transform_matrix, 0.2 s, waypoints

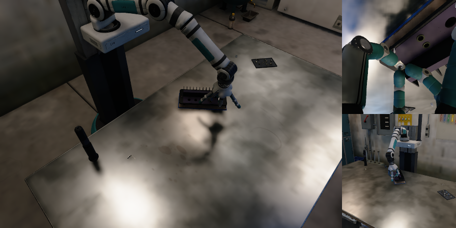R 701 222 71, -12 18 -98, -55 81 21, 18, tips 0 -16 132, 103 -34 137, 10 14 132, -10 14 132, -105 -34 136. Base. Camera 1119 -578 973, -46 46 -76, 72 70 -1
matrix: -0.827 -0.550 -0.118 0.701 -0.563 0.807 0.177 0.222 -0.003 0.213 -0.977 0.071; gripper: 0.018; thumb: 0.000 -0.016 0.132; index: 0.103 -0.034 0.137; middle: 0.010 0.014 0.132; ring: -0.010 0.014 0.132; little: -0.105 -0.034 0.136
base: 0.000 0.000 0.000

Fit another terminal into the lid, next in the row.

matrix: -0.818 -0.570 -0.075 0.681 -0.575 0.811 0.110 0.221 -0.001 0.133 -0.991 0.098; gripper: 0.003; thumb: 0.000 -0.014 0.130; middle: 0.008 0.012 0.130; ring: -0.008 0.013 0.131; little: -0.107 -0.035 0.134
